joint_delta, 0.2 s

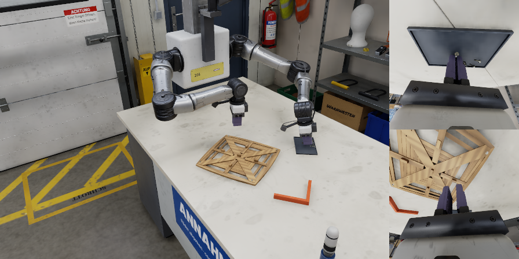R joints 78 29 -82 111 -99 96 17, 460 -73 154, 0 0 -100, -89 45 0, 13. L joints 71 31 -86 76 63 -81 -91, 635 217 31, 17 15 -97, -66 75 0, 2. Torso joints 266. Base. Camera 1524 -851 896, -77 40 -51, 49 87 -6

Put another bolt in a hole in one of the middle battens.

L501501501502501498501499 B500500500
